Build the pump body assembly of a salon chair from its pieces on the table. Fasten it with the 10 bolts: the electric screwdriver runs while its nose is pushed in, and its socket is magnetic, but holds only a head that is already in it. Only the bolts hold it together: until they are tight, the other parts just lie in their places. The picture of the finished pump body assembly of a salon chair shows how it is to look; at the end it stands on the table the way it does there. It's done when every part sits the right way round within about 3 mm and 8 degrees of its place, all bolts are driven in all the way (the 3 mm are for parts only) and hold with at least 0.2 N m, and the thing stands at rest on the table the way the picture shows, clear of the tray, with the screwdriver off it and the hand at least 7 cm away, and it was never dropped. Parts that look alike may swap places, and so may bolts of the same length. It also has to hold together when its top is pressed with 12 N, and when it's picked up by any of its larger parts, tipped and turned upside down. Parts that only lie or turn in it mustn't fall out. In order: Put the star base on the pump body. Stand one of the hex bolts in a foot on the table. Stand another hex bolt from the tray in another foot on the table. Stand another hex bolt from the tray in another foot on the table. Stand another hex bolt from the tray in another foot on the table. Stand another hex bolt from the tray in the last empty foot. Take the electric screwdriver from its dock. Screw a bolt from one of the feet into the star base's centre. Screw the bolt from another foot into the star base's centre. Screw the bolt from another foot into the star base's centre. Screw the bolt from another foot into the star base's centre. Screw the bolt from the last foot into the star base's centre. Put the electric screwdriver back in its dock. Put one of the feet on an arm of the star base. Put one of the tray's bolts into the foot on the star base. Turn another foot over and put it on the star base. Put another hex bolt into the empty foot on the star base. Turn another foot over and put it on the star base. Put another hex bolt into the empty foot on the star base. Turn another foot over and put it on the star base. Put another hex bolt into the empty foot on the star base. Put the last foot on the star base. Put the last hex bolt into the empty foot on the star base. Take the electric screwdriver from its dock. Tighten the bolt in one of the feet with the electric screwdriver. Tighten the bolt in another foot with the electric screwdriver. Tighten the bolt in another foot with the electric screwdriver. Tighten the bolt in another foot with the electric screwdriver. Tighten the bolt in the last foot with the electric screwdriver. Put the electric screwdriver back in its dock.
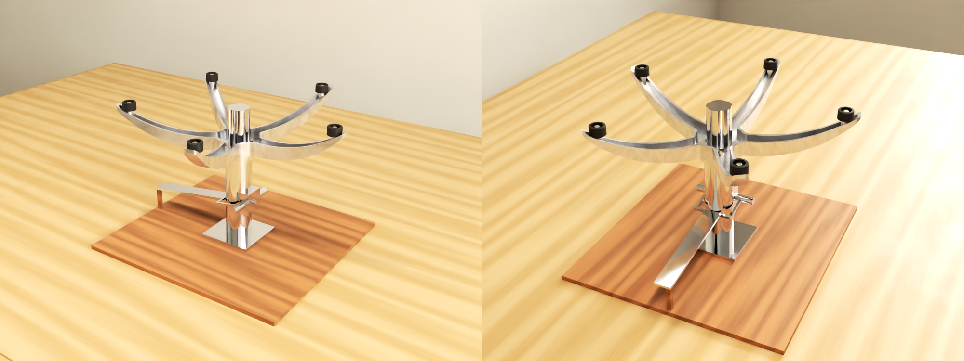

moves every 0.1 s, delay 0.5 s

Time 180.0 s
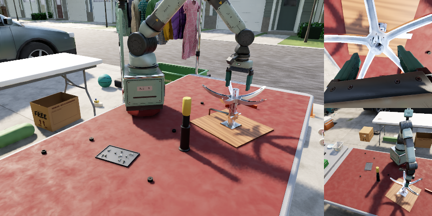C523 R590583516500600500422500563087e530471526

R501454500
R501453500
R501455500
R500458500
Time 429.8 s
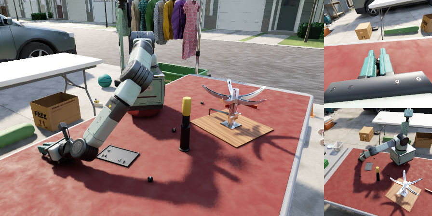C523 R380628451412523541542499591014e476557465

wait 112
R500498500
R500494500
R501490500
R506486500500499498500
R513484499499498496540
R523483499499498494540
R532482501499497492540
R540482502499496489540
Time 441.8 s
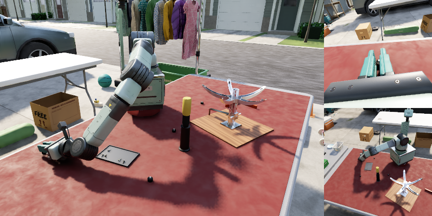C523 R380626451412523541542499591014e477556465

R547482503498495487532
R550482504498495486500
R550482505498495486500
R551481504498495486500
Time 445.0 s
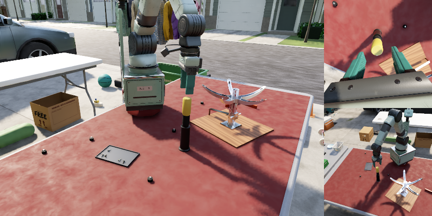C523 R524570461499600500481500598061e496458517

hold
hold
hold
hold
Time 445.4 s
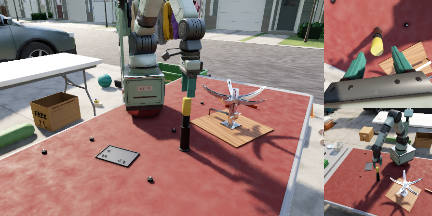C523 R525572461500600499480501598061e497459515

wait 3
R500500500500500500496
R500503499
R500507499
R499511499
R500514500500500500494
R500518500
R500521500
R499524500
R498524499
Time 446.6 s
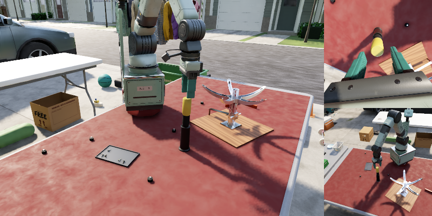C523 R525574461500600499480500598057e497459514

R498524499
R499520499
R500515500
R500510500
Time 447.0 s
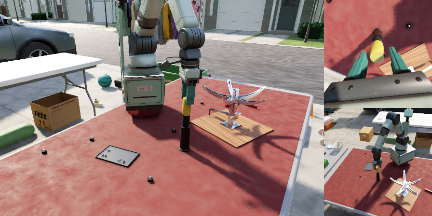C523 R525581461500600500480500598051e499462510

R500506501
hold
R500500500
hold
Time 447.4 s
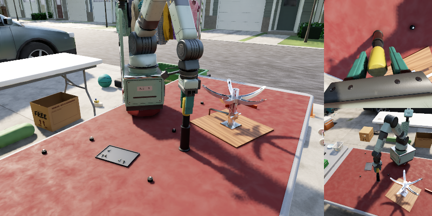C523 R524590461500600500480500598051e502467505

hold
R500500500500500500460
R500500500500500500460
R500500500500500500460
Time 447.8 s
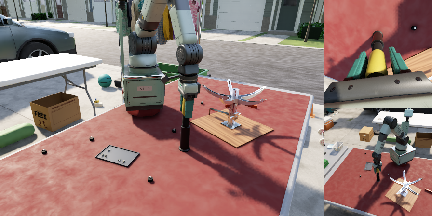C523 R524594461500600500480500598051e503468503

R500500500500500500465
R500500501
hold
hold
hold
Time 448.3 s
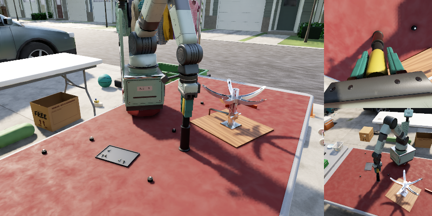C523 R524593461500600499480501598035e503468503

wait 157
R500498501
R500493501
R500486501
R501477501
R501470500
R501465499
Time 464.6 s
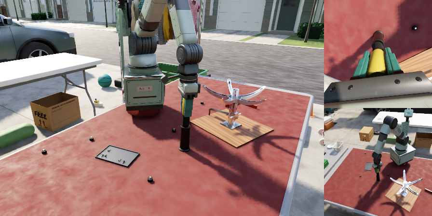C523 R524593461500600499480501598034e503468503

R501463499
R500459499
R500459501501500500500
R499466504502499500500
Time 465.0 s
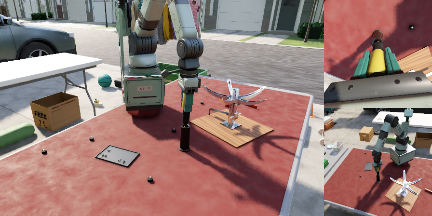C523 R525587461500600499480501598034e501465506

R499474509503497500500
R498486518506494500500
R497499528508491500500
R495512537508489500500
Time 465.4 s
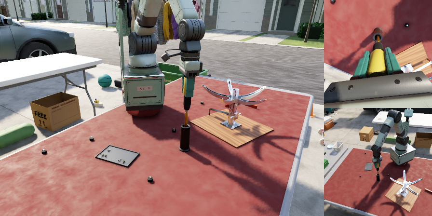C523 R525571461500600499480501598034e497459515

R494520542506488500500
R493523544503488500500
R493523544499489499500
R491523541495490499500
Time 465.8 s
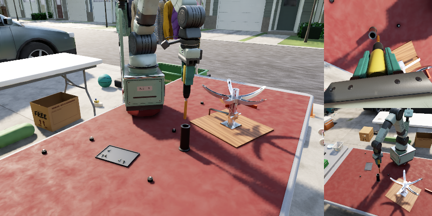C523 R524562466500600506475494597034e493455520

R491523535492492499500
R494524526492494499500
R496522517494496498500
R497519509
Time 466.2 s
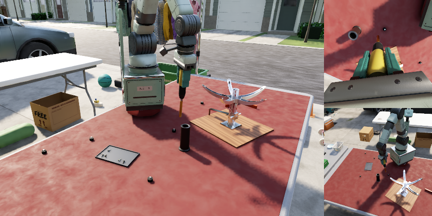C523 R521571483498599512459488590034e492454524

R498515504
R500510501
R500506500
hold
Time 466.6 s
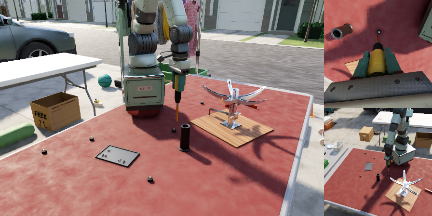C523 R518581496499600501449498586034e492452529

hold
R500499500
hold
hold
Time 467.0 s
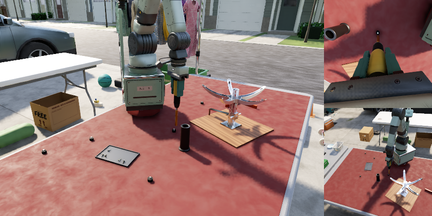C523 R518587498500600500448500586034e495454525

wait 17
R499500500
R498501499
R497502499
R497502499
R497502499
R498502498
R498502499
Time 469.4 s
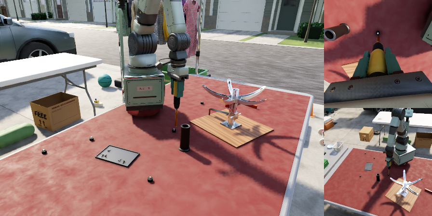C523 R517588498500600500449500586034e496455524

R498501499
R498500500
R498500499
hold
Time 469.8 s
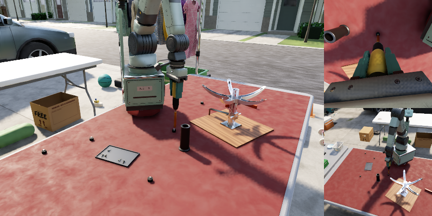C523 R516589498500600500449500586034e496455523

hold
hold
hold
hold
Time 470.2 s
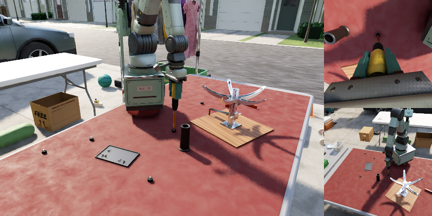C523 R515590497500600500448500586034e496456522

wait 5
R500500500
R500501501
R500502500
R500502500
R501501499
R501501500
R501502500
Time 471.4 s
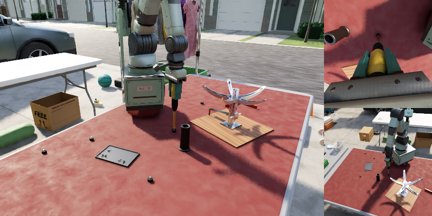C523 R515590497500600500449500586034e496456522

R500499500
hold
hold
hold
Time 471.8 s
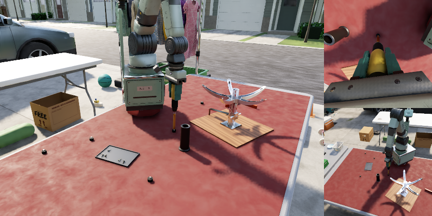C523 R515591497500600500449500586034e497456521

hold
hold
hold
hold
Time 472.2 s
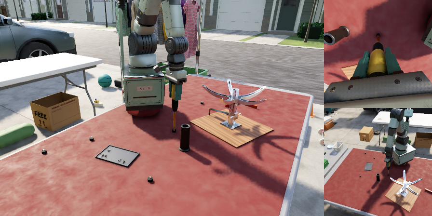C523 R515591497500600500449500586034e497456521

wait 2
R500500500
R500502500
R499504501
R500505501
R500505500
R501504499
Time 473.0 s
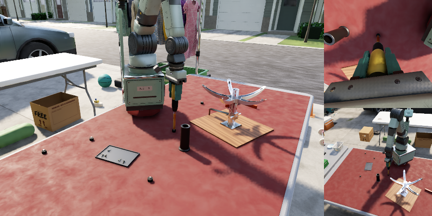C523 R515591497500600500449500586034e497456521

hold
hold
hold
R500499500
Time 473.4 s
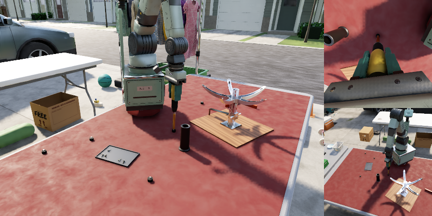C523 R515592497500600501449499586034e497457520

R500495500
R500492500
R500489500
R501486501
R502486501
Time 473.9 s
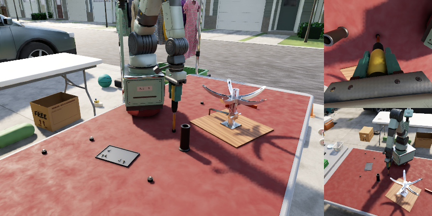C523 R515592497500600500449500586034e498457520

R502487501
R502489501
R502491502
R502494501
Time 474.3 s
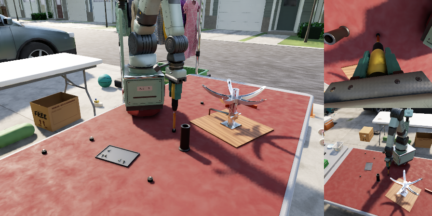C523 R515589497500600500449500586034e496455522

hold
R501499500
hold
hold
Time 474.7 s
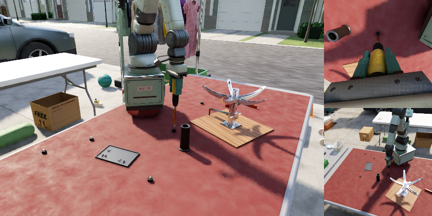C523 R516584498500600500449500586034e493453527

hold
hold
hold
hold
hold
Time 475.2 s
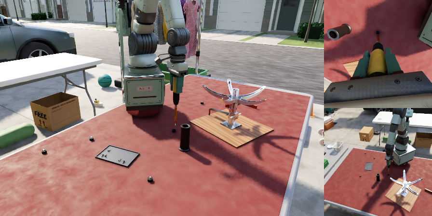C523 R516583498500600500449500586034e492452528

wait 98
R507493499500503500500
R517485496500507500500
R528477494500511500500
R535472494500514500500
R540469495500516500500
R542469496500517500500
R543469498500517499500
R544470501500516499500
R544470505500516500500
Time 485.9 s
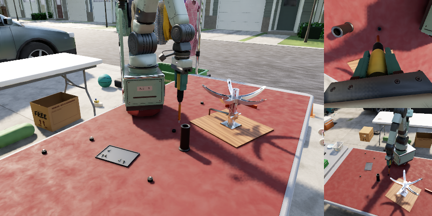C523 R523578497500600500456500590034e493452531

R544471508500516500500
R544471510500516499500
R544471511500516499500
R545472512500515500500
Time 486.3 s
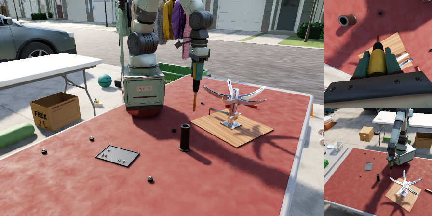C523 R540565495500600500479500598034e495451535

R546472514500515500500
R540477514500514499500
R535483514500512499500
R525495511501509500500
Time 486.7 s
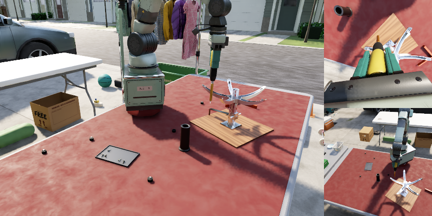C523 R558553499500600500502500600034e500452537

R515506508500505500500
R507516504500503499500
R502522502
R500524500
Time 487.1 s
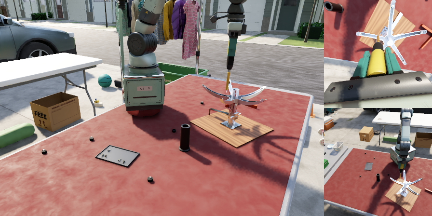C523 R576542504500600500523500597034e507454537

R499522500
R499516500
R499511500
R500505499
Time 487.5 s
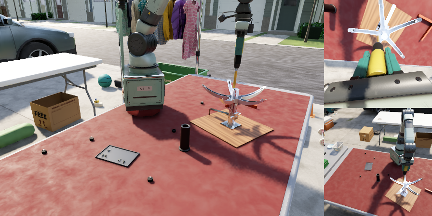C523 R583543508501600500532499595034e512456537

hold
hold
hold
hold
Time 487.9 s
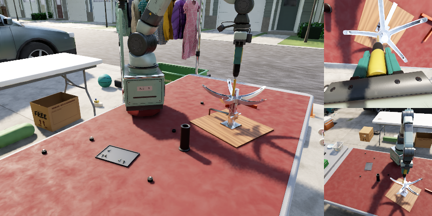C523 R583553508501600501533499595034e515458536

hold
hold
hold
hold
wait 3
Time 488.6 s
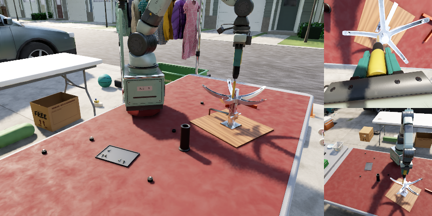C523 R583554508501600501532499595034e515458536

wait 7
R500500501
R500500502
R501500502
R502500503
R502500503
R501500503
R501500502
R501500502
hold
hold
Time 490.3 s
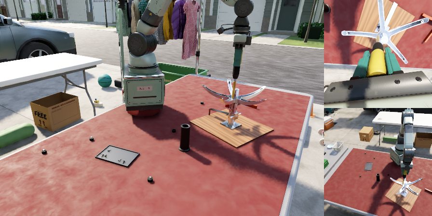C523 R584555509501600501533499595034e516458536

hold
hold
hold
hold
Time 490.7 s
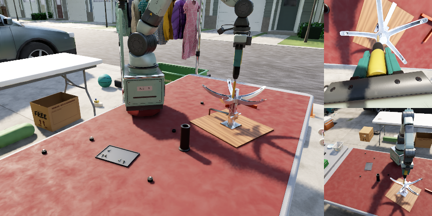C523 R584555510501600501533499595034e516459536

hold
hold
hold
hold
R500500500
R500502500
R500503500
R500503500
R500499500
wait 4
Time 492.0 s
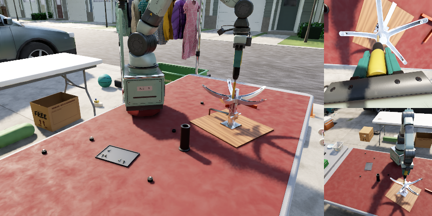C523 R584556510501600501532499595034e516459536

hold
hold
hold
R500499499
R499500499
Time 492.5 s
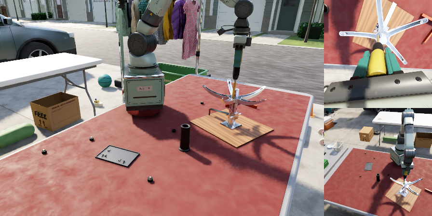C523 R584556510501600501532499595034e516459536

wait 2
R500499501
hold
R501499501
R501500501
hold
R501500500
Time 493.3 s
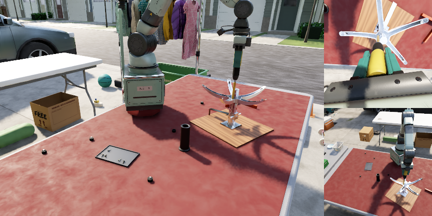C523 R584556510502600501532499595034e516459536

hold
hold
R500500499
hold
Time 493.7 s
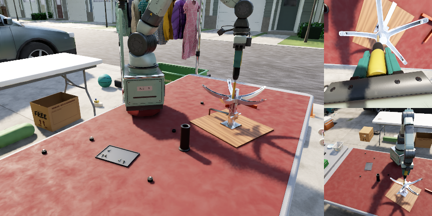C523 R584556510501600500532499595034e517459536

R500500499
hold
R499499500
hold
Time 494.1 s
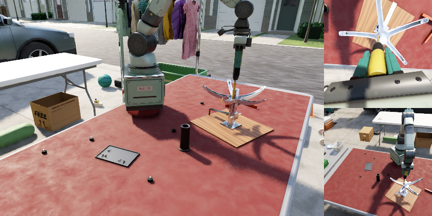C523 R584557510501600500532499595034e517459536

hold
hold
hold
hold
Re504500508
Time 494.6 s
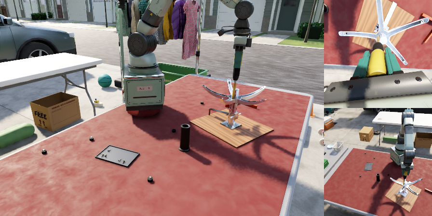C523 R584557510501600501532499595034e517459536

R500501501
R500502501
R500503500
R500502500
R500502500
R500499500
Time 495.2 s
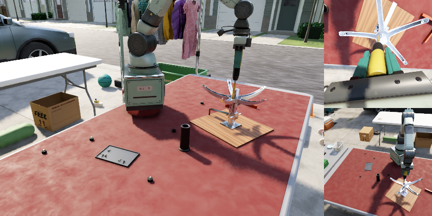C523 R584557510501600501532499595034e517459537

hold
hold
hold
hold
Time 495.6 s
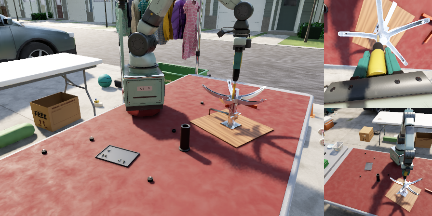C523 R584558510501600501532499595034e518459538

hold
hold
R500501500
R500503500
R500505500
R500506500
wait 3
R500504501
R500505501
hold
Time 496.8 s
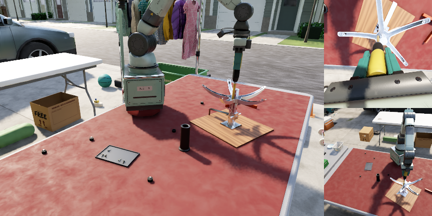C523 R584559510501600501532499595034e518459538

hold
R500504500
R500505500
hold
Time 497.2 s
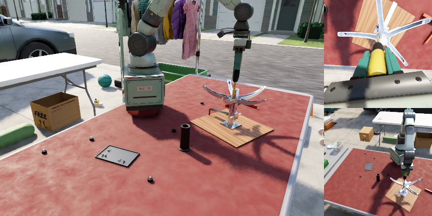C523 R584559510501600500532499595034e519459538

hold
hold
hold
R500505500
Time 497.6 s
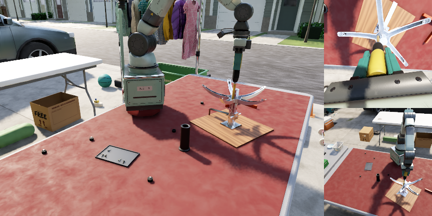C523 R584559510501600500532499595034e519460538

hold
hold
hold
hold
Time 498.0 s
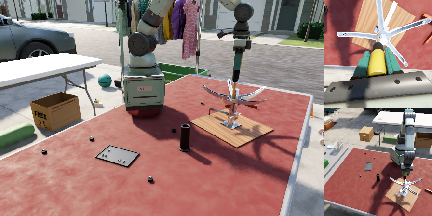C523 R584559510501600500532499595034e519460538

R500505500
hold
hold
hold
